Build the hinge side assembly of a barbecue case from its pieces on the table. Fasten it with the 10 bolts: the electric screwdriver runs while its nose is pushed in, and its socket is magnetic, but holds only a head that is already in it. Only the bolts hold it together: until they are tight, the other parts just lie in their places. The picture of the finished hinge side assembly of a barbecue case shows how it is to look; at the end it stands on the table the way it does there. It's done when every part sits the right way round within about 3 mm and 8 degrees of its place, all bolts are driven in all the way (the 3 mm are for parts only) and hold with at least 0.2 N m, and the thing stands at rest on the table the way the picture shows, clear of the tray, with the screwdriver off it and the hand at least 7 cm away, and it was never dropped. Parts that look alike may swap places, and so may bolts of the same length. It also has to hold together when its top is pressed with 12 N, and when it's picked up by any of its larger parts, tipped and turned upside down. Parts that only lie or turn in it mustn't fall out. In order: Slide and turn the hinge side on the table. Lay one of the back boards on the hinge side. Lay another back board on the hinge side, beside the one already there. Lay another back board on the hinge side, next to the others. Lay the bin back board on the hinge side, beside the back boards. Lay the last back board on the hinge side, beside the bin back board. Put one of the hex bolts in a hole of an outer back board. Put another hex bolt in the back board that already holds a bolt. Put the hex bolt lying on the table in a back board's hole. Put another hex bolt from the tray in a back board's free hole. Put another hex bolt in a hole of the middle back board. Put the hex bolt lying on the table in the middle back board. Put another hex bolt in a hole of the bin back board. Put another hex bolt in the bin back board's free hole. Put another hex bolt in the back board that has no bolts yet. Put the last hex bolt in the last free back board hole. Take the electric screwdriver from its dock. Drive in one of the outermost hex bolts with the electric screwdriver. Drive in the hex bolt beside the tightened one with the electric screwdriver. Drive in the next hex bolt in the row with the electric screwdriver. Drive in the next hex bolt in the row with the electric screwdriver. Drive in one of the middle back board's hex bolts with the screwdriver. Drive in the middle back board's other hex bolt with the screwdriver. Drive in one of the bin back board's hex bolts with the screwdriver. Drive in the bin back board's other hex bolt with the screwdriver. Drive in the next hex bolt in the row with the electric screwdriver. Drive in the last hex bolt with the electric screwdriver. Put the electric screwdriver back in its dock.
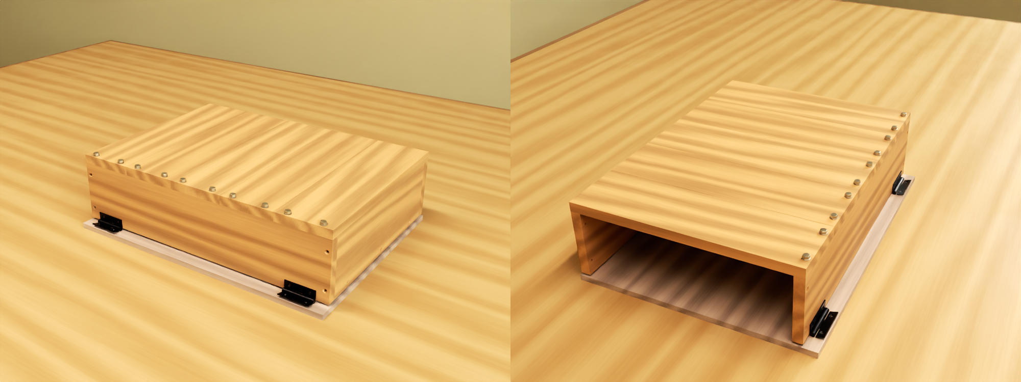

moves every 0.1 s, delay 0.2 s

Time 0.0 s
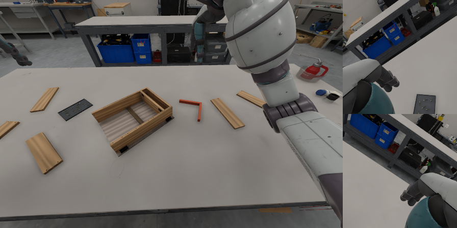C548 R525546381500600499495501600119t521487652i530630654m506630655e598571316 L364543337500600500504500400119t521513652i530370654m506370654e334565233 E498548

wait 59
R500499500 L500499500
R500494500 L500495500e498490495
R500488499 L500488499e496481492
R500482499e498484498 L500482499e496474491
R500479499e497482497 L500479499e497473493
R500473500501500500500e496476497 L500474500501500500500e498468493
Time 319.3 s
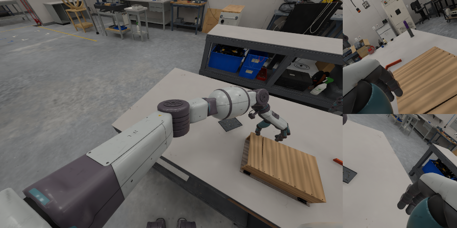C550 R700600333499600500473499596073t521511653i530605655m505605655e666570209 L635641331518597486415523547066t522485653i530399654m506399654e501577315 E500550

hold
hold
hold
hold
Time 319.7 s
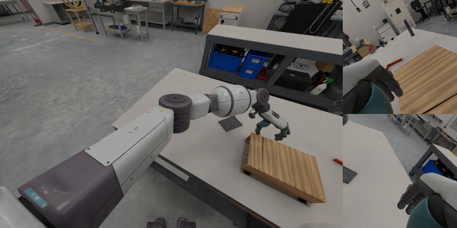C551 R700600333499600500473499596073t521511653i530605655m505605655e667570209 L635641332519597487415523547066t522485653i530399654m506399654e501576316 E500550

hold
hold
hold
hold
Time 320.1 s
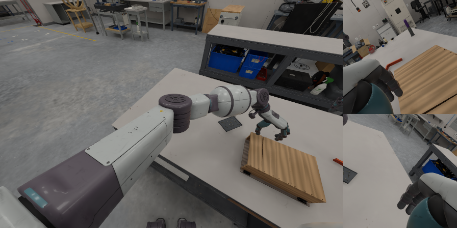C551 R700600333499600500473499596073t521511653i530605655m505605655e666570209 L635641332519597487415523547066t522485653i530399654m506399654e501576316 E500550

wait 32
R499500500 L499500500500499500500
R494500502 L492499501500498500500
R487500505 L483498502500497500500
R476500510 L469497503500494500500
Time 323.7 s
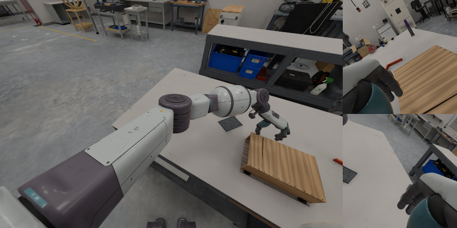C551 R699600333499600500473499596073t521511653i530605655m505605655e666570209 L634641332519597487414523546066t522485653i530399654m506399654e499576317 E500550

R468499513 L458496504500492500500e443496525
R462499515 L451494505500491499500e435500523
R460499515 L449493505499491499500
R460501515 L448495504499491500500e436505513
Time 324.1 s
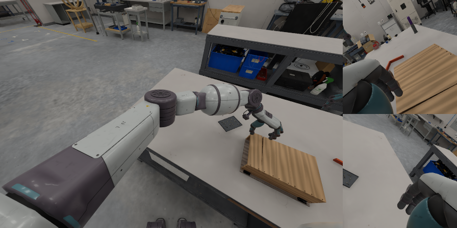C551 R689600337499600500473500596073t521511653i530605655m505605655e666570209 L621640333519598490410522539066t522485653i530399654m506399654e478575326 E500550

R460501515 L448495505499491500500e437508508
R461500515 L449495505499490500500
R460500515e503489506 L449496505499490500500
R460498516 L449494505500491500500
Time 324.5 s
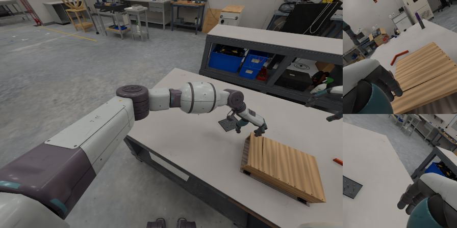C550 R673600343499600500473500596073t521511653i530605655m505605655e667568211 L600638335521597492406523526066t522485653i530399654m506399654e452577330 E500550

R460500516 L448496504499491500500
R461501516 L449496504499491500500
R461500516 L450495504499491500500
R462499515 L452495504500491501500e450488495
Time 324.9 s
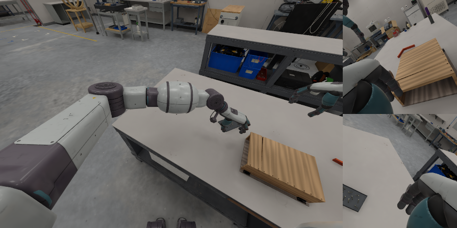C550 R657601350499600500473500596073t521511653i530605655m505605655e669562215 L579636337523597495404523513066t522485653i530399654m506399654e429573330 E500550

R466500513e504475513 L455496504500492501500
R474500509 L466496503500494501500
R483499506 L478497502499496500500
R492502502 L490502500
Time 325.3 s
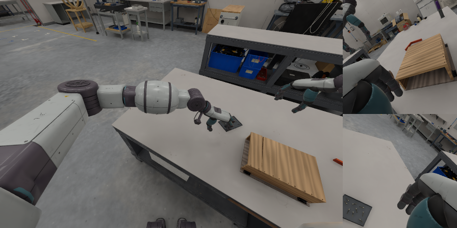C551 R642601356500600499473500596073t521511653i530605655m505605655e671552220 L560634339523597498403523501066t522485653i530399654m506399654e410568327 E500550

hold
L501499501
hold
hold
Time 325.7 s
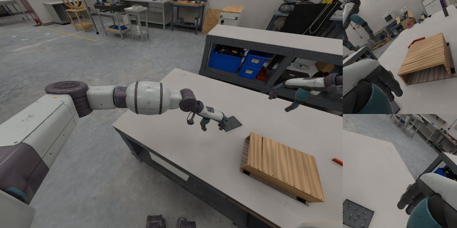C551 R639601357499600500473500596073t521511653i530605655m505605655e671551221 L556634339523597498403523498066t522485653i530399654m506399654e408569326 E500550

hold
B502500494
B505501482
B510502467
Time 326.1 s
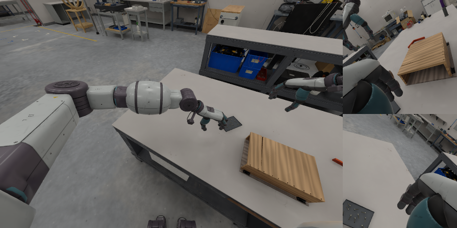C550 R639601357499600500473500596073t521511653i530605655m505605655e671551221 L556634339523597498403523498066t522485653i530399654m506399654e408569327 E500550

B514502453
B518502440
B521503431
B523503425
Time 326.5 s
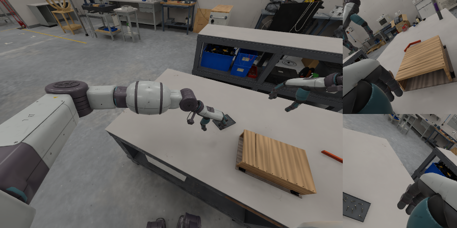C550 R639601357499600500473500596073t521511653i530605655m505605655e671551218 L556634339523597498403523498066t522485653i530399654m506399654e411569330 E500550

B523503423
B523503423
B522503428
B520503435
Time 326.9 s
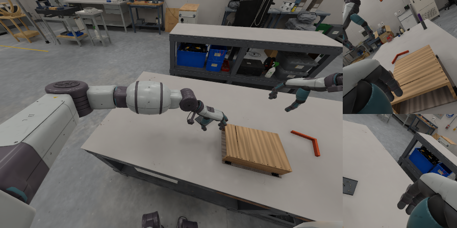C551 R639601357499600500473500596073t521511653i530605655m505605655e671551217 L556634339523597498403523498066t522485653i530399654m506399654e411569330 E500550

B516502446
B512502458
B508501473
B503501488
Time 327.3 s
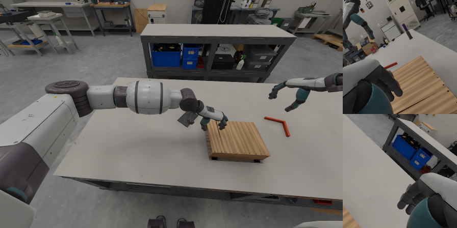C551 R639601357499600500473500596073t521511653i530605655m505605655e671551219 L556634339523597498403523498066t522485653i530399654m506399654e409569328 E500550

hold
hold
hold
hold
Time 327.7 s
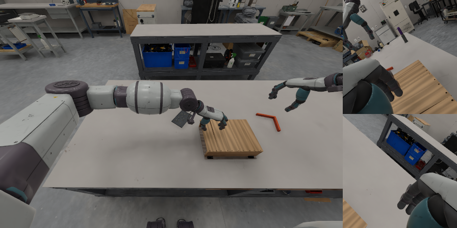C551 R639601357499600500473500596073t521511653i530605655m505605655e670551221 L556634339523597498403523498066t522485653i530399654m506399654e408569326 E500550

hold
hold
hold
hold
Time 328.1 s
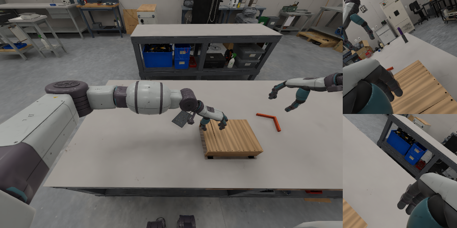C551 R639601357499600500473500596073t521511653i530605655m505605655e670551221 L556634339523597498403523498066t522485653i530399654m506399654e408569326 E500550

hold
hold
hold
hold
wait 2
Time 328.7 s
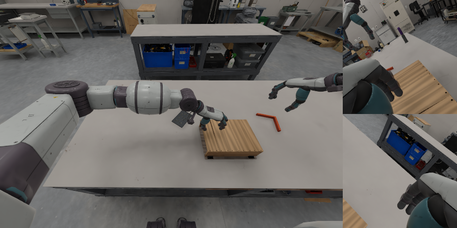C551 R639601357499600500473500596073t521511653i530605655m505605655e671551221 L556634339523597498403523498066t522485653i530399654m506399654e408569326 E500550

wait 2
L500504500
L501509500
L502513500
L502513501
L501510500
hold
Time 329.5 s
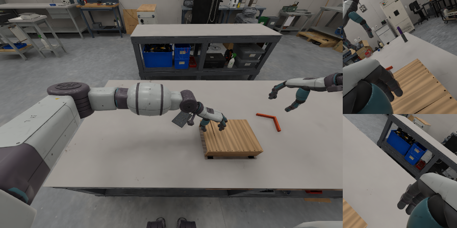C551 R639601357499600500473500596073t521511653i530605655m505605655e671551221 L557638339523597498403523498066t522485653i530399654m506399654e409572326 E500550

L500501500
hold
hold
hold
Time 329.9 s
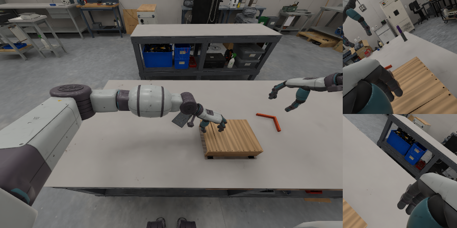C551 R639601357499600500473500596073t521511653i530605655m505605655e671551221 L557639339523597498403523498066t522485653i530399654m506399654e409573326 E500550

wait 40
L503501509
L507502521
L510503533
L511504539e520501505
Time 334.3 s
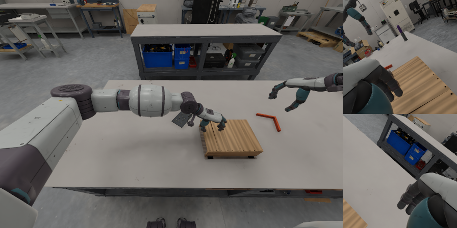C550 R639601357499600500473500596073t521511653i530605655m505605655e671551221 L558640343523597498403523499066t522485653i530399654m506399654e411573327 E500550

L512504541
L512503541
L512504540
L512504540e526507504
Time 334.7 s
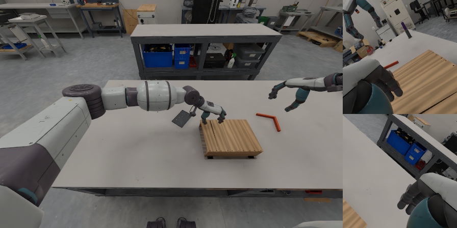C551 R639601357499600500473500596073t521511653i530605655m505605655e671551221 L563642359523597497403523499066t522485653i530399654m506399654e419575328 E500550

L510507533
L508511523
L504515511
L501518503
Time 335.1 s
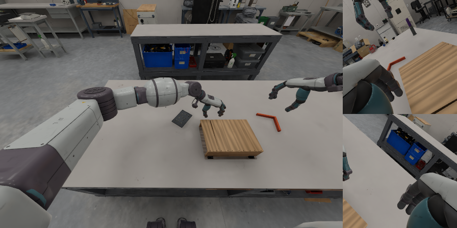C551 R639601357499600500473500596073t521511653i530605655m505605655e670551221 L567644372523597497403523499066t522485653i530399654m506399654e429579328 E500550

L499514498
L500507496
L501501496
L500501496
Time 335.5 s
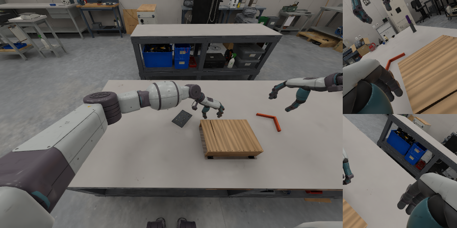C551 R639601357499600500473500596073t521511653i530605655m505605655e671551221 L567649372523597498403523498066t522485653i530399654m506399654e430582327 E500550

L500500496
L499500496
L499500496
L500500496
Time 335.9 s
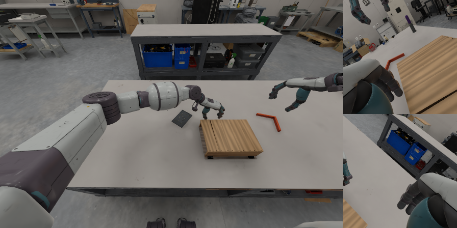C551 R639601357499600500473500596073t521511653i530605655m505605655e671551221 L567649371523597498403523498066t522485653i530399654m506399654e429582327 E500550

L501500496
L500500496
L500500497e499496501
L500500498
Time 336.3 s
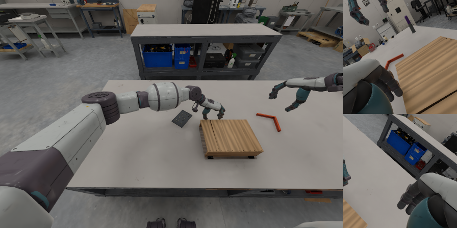C551 R639601357499600500473500596073t521511653i530605655m505605655e671551221 L567649369523597498403523498066t520485653i530399654m506399654e429582327 E500550

hold
L500500499
L500498499t503501500
L500497499
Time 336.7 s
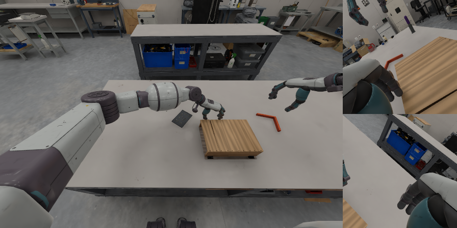C551 R639601357499600500473500596073t521511653i530605655m505605655e671551221 L567650369523597498403523499066t519485653i530399654m506399654e429581327 E500550

L500497499t504501500
L501497499
L502498499t505500500
L503499499
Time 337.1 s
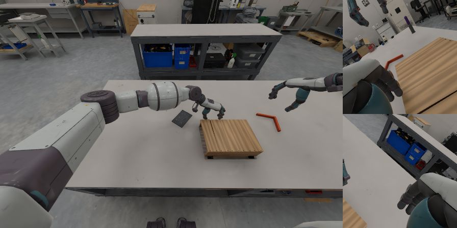C551 R639601357499600500473500596073t521511653i530605655m505605655e671551221 L567649369523597498403523499066t519486653i530399654m506399654e428581328 E500550

L503500499
L504500499t505500500
Lt505500501
L502501499
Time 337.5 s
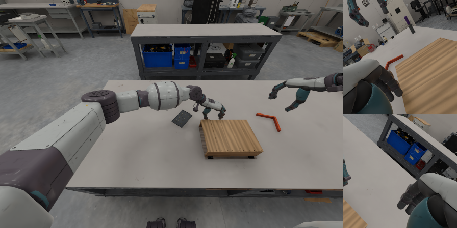C551 R639601357499600500473500596073t521511653i530605655m505605655e671551221 L568649369523597498403523499066t521485653i530399654m506399654e430581328 E500550

L500502499
L500502499
L500501502
L501501505
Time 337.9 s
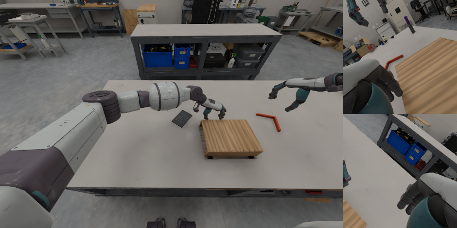C551 R639601357499600500473500596073t521511653i530605655m505605655e671551221 L569649369523597498403523499066t522485654i530399654m506399654e430581328 E500550

L501497506
L500491506t500501500
L498484501t498500499
L496481494t497500499e491485505
